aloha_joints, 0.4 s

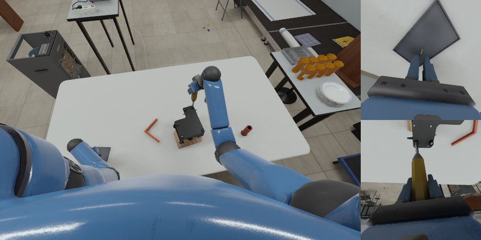R joints -16 24 93 10 -91 -18, 622 -17 333, 37 28 -89, -60 80 0, 36. L joints 60 8 67 -3 -83 160, 245 530 43, -11 -8 -99, 63 -78 -1, 15. Torso joints 831. Base. Camera 92 6 977, 46 4 -89, 9 -100 0
[1.042, 0.136, 1.178, -0.052, -1.448, 2.795, 0.16, -0.286, 0.421, 1.624, 0.166, -1.593, -0.316, 0.39, 0.831, 0.000, 0.000, 0.000]

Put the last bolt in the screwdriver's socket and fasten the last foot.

[1.035, 0.169, 1.063, -0.060, -1.361, 2.733, 0.10, -0.286, 0.415, 1.613, 0.165, -1.574, -0.319, 0.28, 0.830, 0.000, 0.000, 0.000]
